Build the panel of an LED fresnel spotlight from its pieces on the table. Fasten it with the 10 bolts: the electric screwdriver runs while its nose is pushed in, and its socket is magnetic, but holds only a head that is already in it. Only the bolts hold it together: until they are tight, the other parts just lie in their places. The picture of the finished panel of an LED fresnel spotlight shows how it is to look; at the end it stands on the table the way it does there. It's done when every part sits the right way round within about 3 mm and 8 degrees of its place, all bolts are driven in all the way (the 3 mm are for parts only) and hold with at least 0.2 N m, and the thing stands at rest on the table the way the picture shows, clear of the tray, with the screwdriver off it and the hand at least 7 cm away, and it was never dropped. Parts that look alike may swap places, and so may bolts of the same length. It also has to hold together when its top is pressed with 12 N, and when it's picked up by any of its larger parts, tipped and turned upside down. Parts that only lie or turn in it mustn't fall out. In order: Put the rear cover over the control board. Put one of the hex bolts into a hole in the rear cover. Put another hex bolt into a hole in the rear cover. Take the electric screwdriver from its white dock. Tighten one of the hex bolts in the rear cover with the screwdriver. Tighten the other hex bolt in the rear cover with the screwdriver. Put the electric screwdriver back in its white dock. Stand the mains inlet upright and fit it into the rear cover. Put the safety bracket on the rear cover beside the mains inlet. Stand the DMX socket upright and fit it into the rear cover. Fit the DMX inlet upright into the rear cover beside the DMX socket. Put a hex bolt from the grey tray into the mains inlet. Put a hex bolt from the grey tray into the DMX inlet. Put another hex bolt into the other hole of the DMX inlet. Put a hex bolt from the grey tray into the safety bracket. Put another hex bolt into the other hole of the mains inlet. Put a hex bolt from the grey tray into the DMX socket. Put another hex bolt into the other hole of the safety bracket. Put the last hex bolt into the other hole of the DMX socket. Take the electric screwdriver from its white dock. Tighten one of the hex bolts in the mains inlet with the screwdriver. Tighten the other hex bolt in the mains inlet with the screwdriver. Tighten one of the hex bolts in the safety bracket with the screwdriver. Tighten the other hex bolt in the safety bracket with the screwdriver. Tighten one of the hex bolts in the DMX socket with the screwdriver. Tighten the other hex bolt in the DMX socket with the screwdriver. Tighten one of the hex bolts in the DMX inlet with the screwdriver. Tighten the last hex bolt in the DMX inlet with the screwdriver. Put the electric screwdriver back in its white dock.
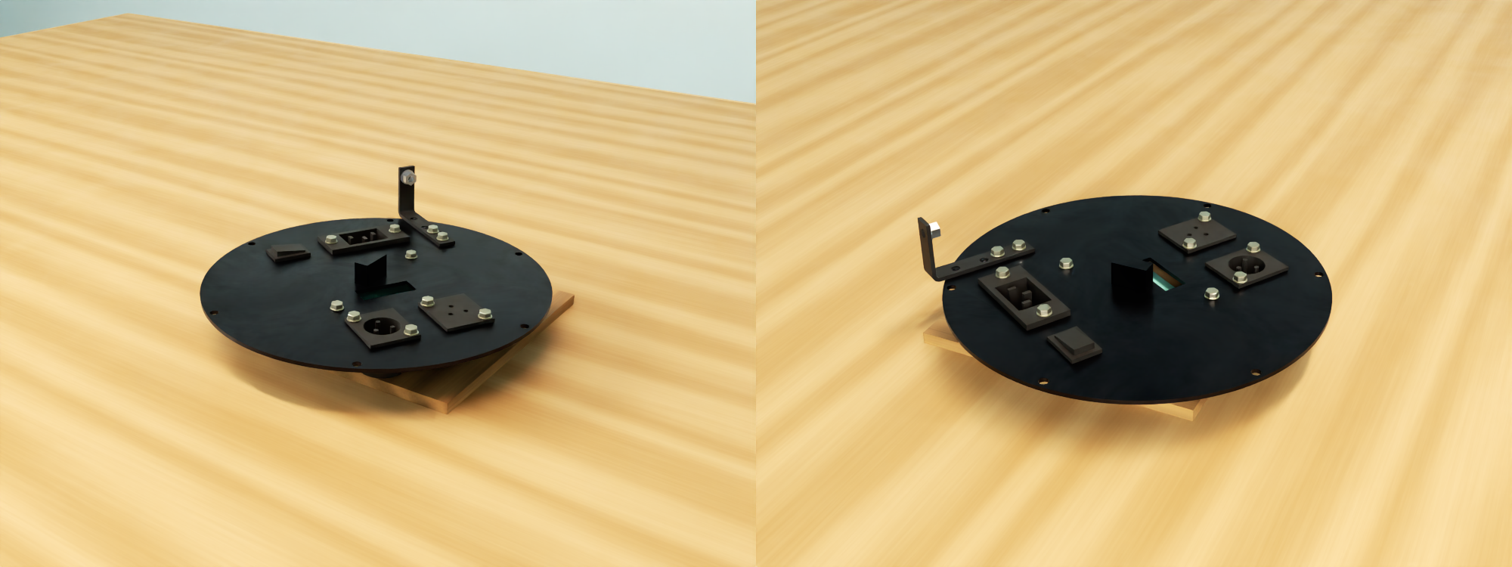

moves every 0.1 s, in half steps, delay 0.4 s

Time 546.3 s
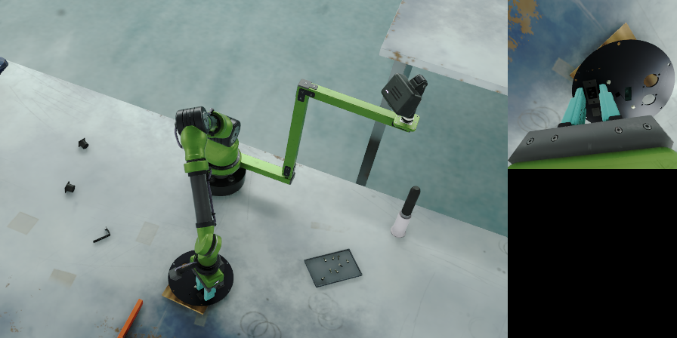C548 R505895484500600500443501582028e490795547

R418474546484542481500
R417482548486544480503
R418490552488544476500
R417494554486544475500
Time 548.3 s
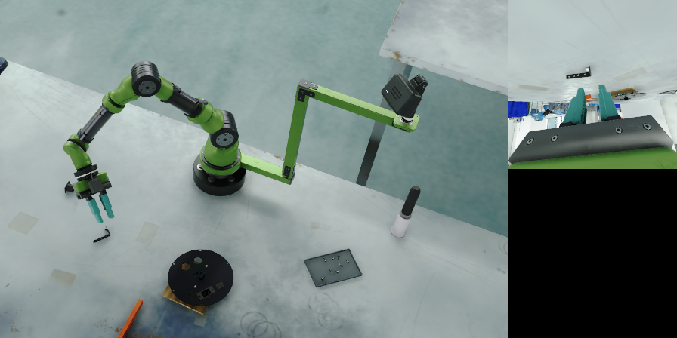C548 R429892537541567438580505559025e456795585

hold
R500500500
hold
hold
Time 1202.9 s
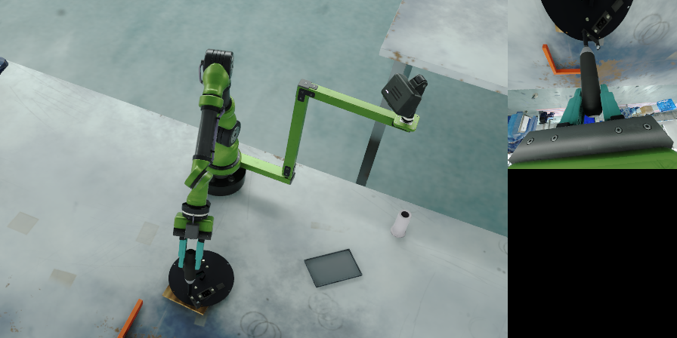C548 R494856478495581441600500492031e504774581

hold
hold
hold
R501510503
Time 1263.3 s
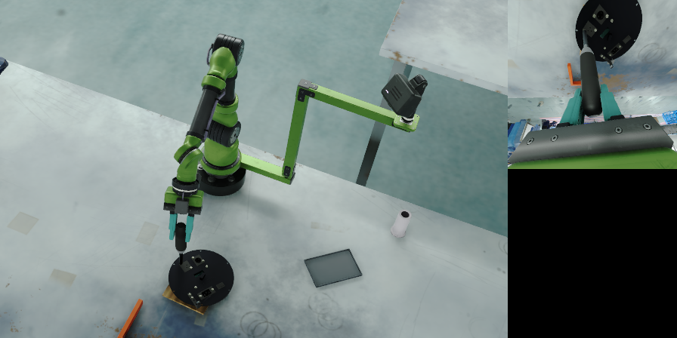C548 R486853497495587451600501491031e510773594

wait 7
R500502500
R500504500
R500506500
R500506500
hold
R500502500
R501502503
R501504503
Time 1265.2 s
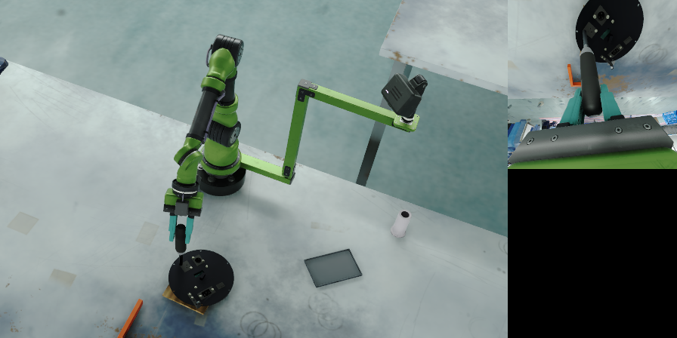C548 R486855497495587451600501491031e510773593

R500510504
hold
R499510508498500499500
R498508516492500499500
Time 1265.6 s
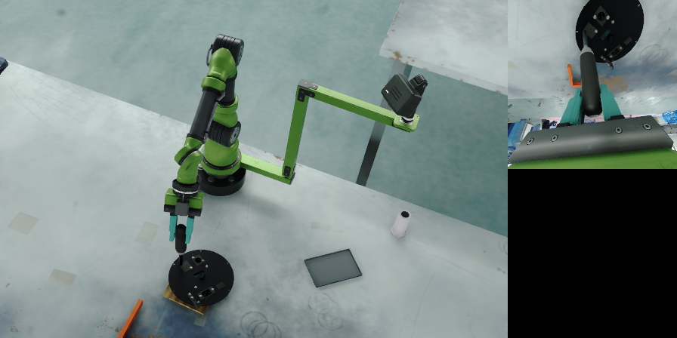C548 R486855497494587450600501491031e510773593

R499506519492500499500
R499508515494500500500
R499510513494500500500
R500510511
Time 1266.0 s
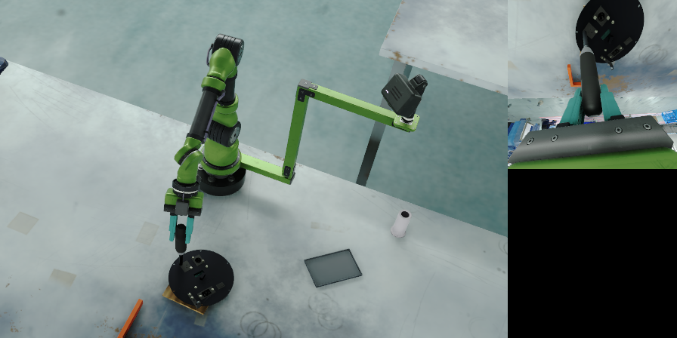C548 R486855498495586449600501491031e510773594

R501510509498500499500
hold
R501512503
hold
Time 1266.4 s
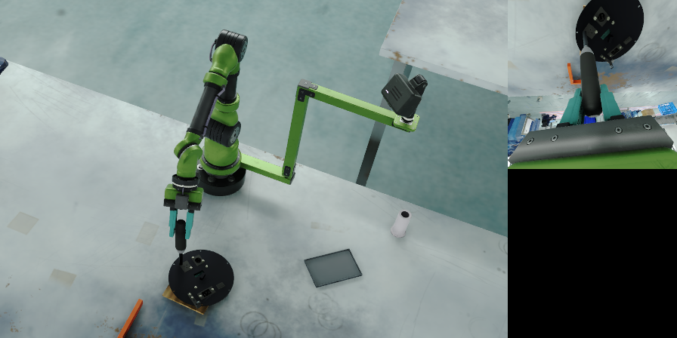C548 R486855501495582443600500491031e512773599

hold
hold
hold
hold
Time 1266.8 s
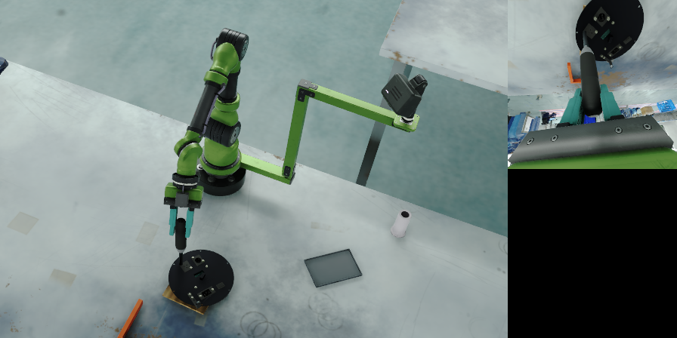C548 R486855502495581442600500491031e513773600

R501510503e487500499
hold
hold
hold
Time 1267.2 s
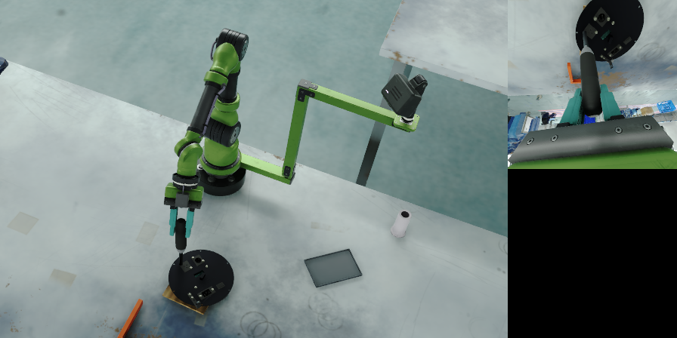C548 R486855502495581442600500492031e513773600

hold
hold
hold
R501510503
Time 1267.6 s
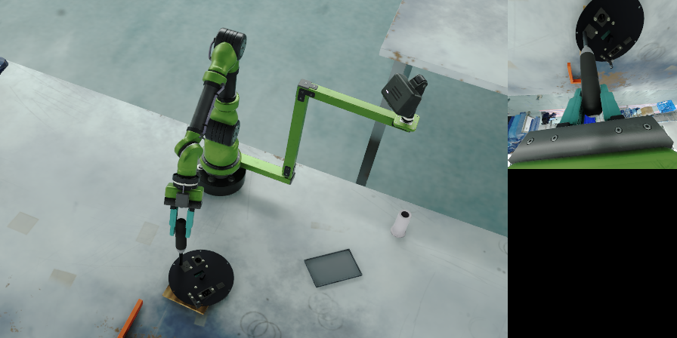C548 R486855502495581442600500492031e511773600

hold
R501510503
R501512503
hold
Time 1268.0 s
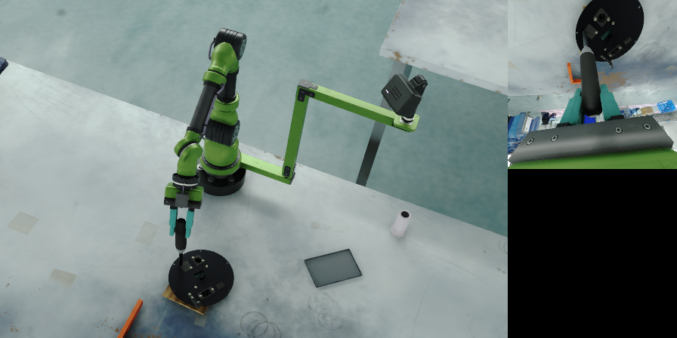C548 R486856502495581442600500492031e511773600

hold
hold
hold
R501510503
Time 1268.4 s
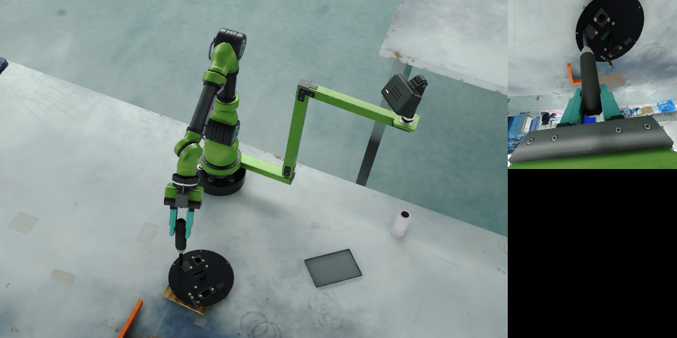C548 R486856502495581442600500492031e511773600

R501512503502502501500
hold
hold
R499512502
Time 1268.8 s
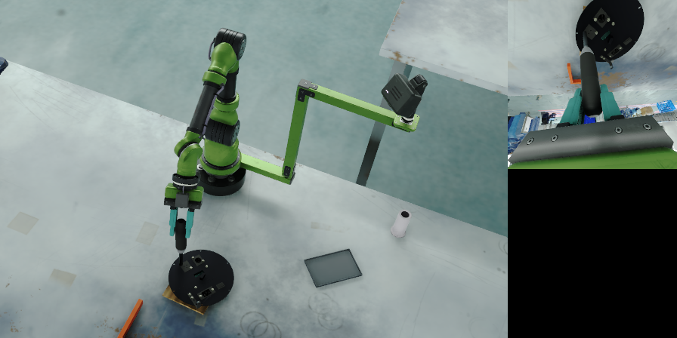C548 R486856502495581442600500492031e511773600

hold
hold
hold
hold
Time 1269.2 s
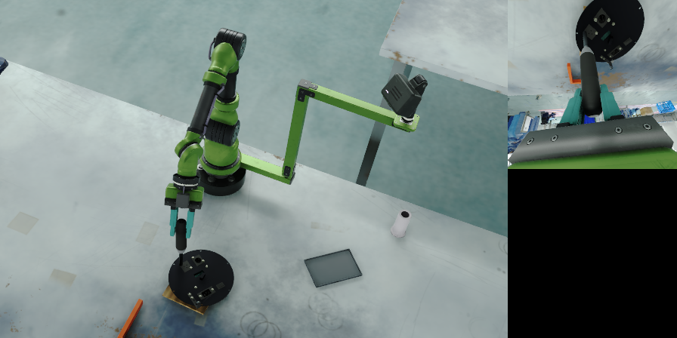C548 R486856502495581442600500492031e511773600

hold
hold
hold
hold
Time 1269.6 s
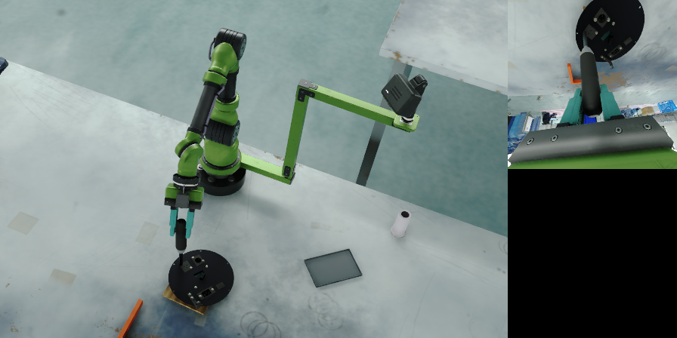C548 R486856502495581442600500491031e511773600

hold
hold
hold
hold
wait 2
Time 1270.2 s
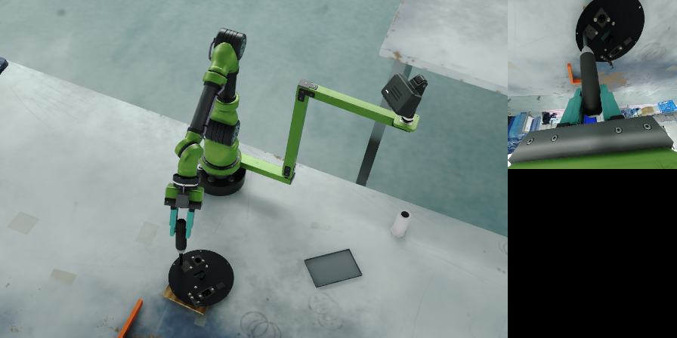C548 R486856502495581442600500491031e511773600

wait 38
R500510500
R499506497
R499502497
R500498500
R504498500501500503500
R511498500502500507500
R520500499501500513500
R529500498501500520500
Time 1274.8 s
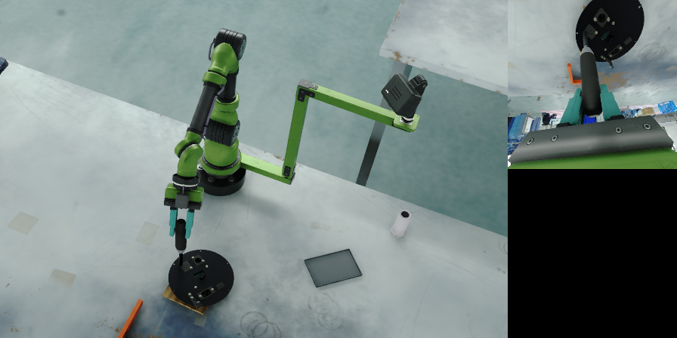C548 R486856501495582443600500491031e511773599

R535502498503500525500
R541504499504500529500
R546508498503500531500
R545512496503500531500
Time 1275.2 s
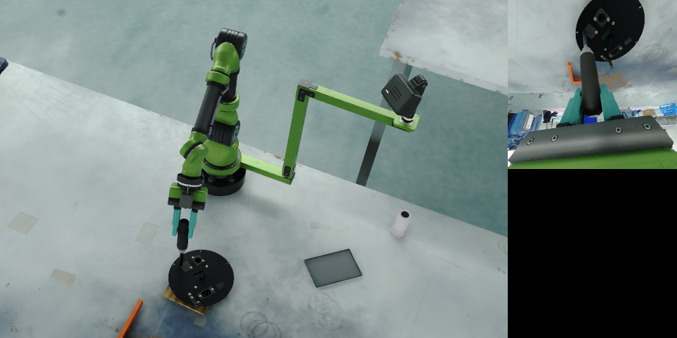C548 R488855501490582443599506491031e512773601

R541512494503498527500
R534510494502498522500
R526504495501498515500
R515496495499498508500
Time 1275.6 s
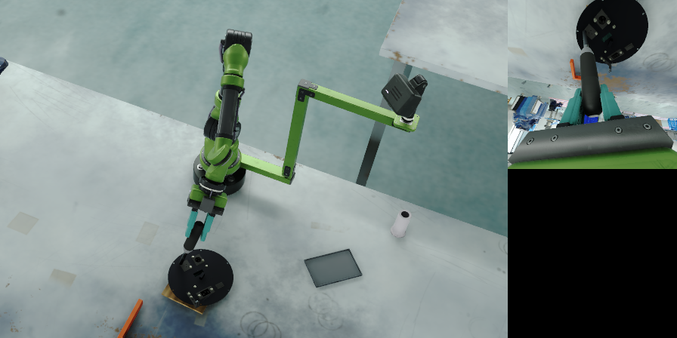C548 R497856501473579445596527491031e517773600

R501486498500500500500
R489478502499500491500
R476474508499500480500
R467470513497500473500
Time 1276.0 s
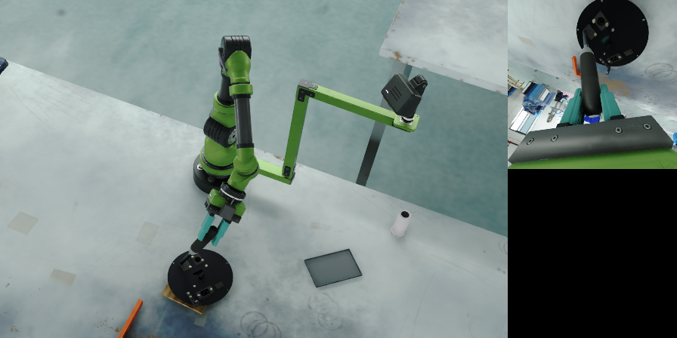C548 R503858500460574446590543492031e515773595

R465472519497500469500
R467478526497500469500
R470486527497500469500
R474494529496500471500
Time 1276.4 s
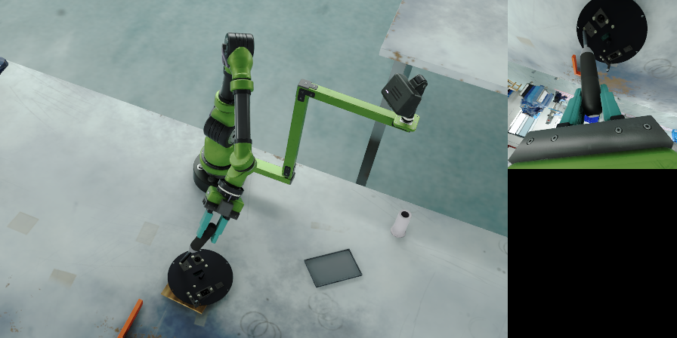C548 R503856500463576446592539492031e518773599

R480500524499500476500
R485504518498500484500
R490504509499500491500
hold
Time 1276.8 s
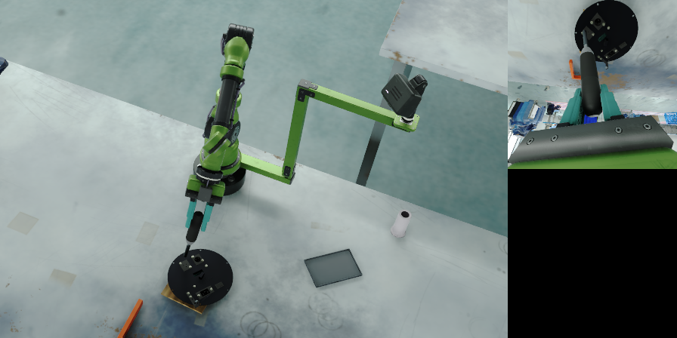C548 R495850505484581444599514491031e517774608

hold
R500500500
hold
hold
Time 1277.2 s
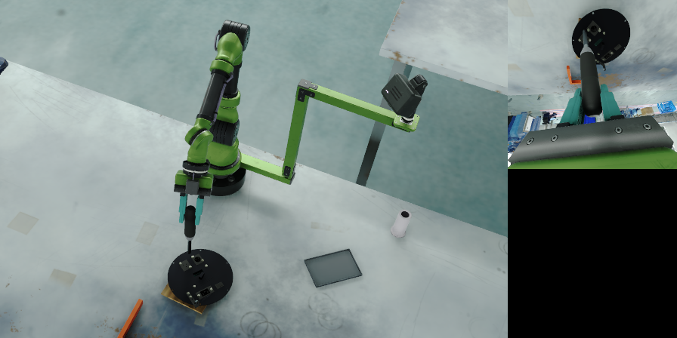C548 R491851509495582442600500491031e514774611

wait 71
R504500500
R508500497
R508502495
R508504495
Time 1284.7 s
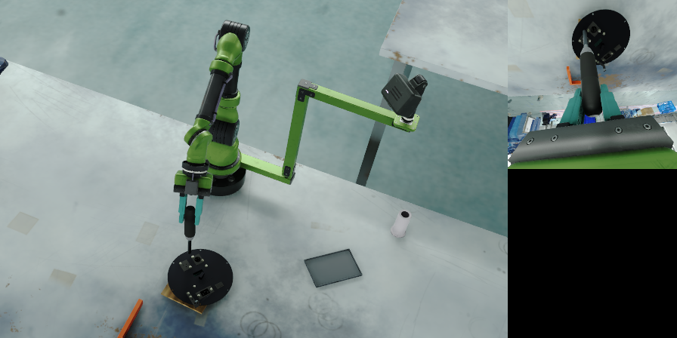C548 R491851509495582443600500491031e514774611

R508506497
R505504498
R503502499
hold
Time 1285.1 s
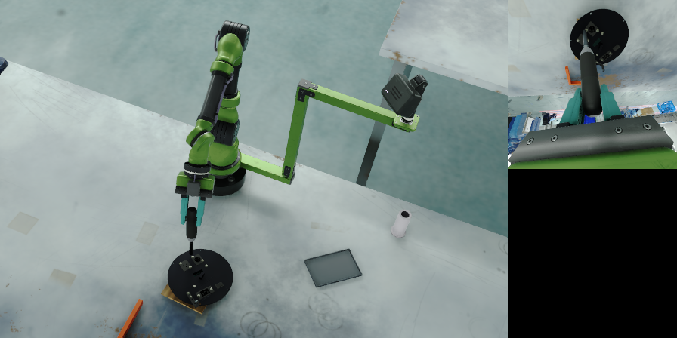C548 R493851508495582443600500491031e514774610

hold
hold
hold
hold
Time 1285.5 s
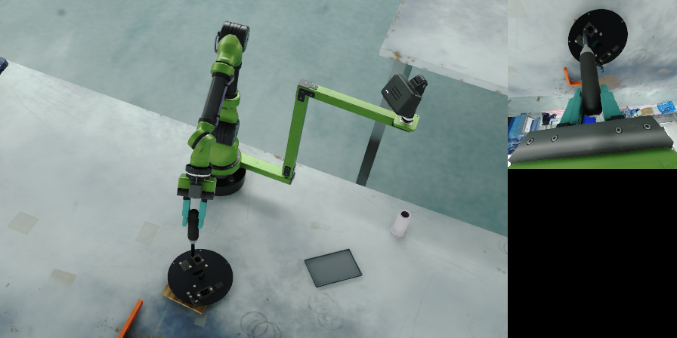C548 R494853508495582443600500491031e514774609

hold
hold
R500498500
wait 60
R498498499501500498500
hold
hold
hold
hold
hold
hold
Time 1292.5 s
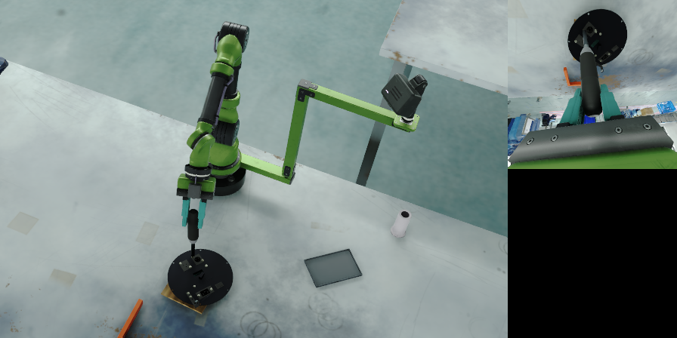C548 R494853508496582443600499491031e514774609

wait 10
R500500500
R500502500
R500504500
R500504500
R500504500
hold
R501504503
R501502503
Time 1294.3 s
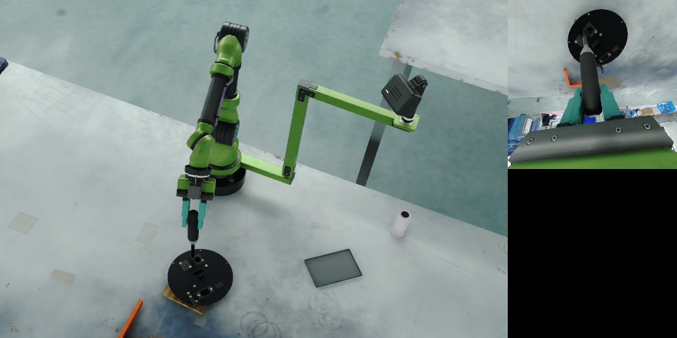C548 R493853508496582443600499491031e513774609

R501504503
R501508503
R501510503
R501510503
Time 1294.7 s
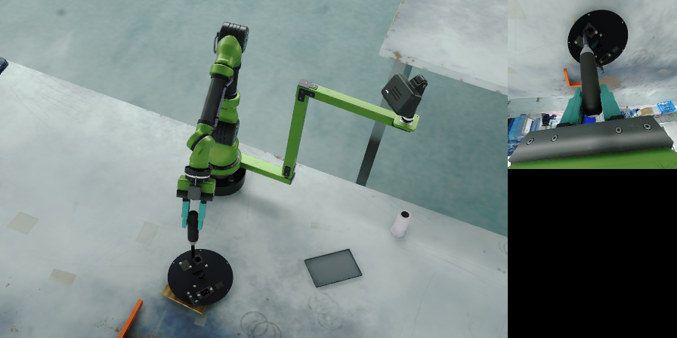C548 R493854508495582443600499491031e513773608

R501510503
R501510503
hold
R501512503
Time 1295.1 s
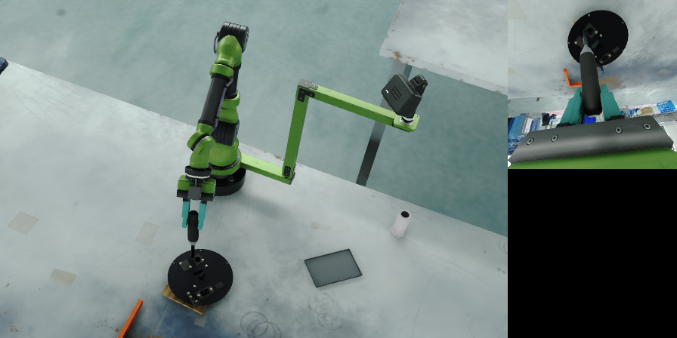C548 R494854508495582442600499491031e513774609

hold
R501512503
hold
hold
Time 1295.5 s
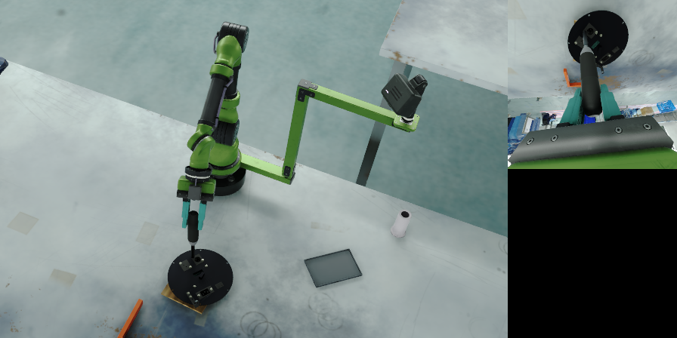C548 R494855508495582442600499491031e513774609

hold
hold
R501510503
hold
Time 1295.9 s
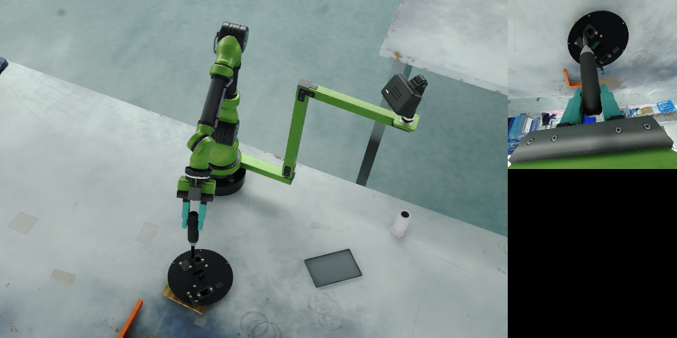C548 R494855508495582442600499491031e513774609

hold
hold
R501510503
hold
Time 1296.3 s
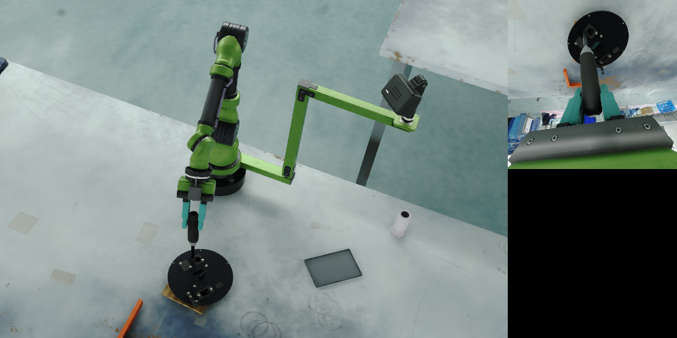C548 R494855508495581442600499491031e513774609

hold
hold
R501510503
hold
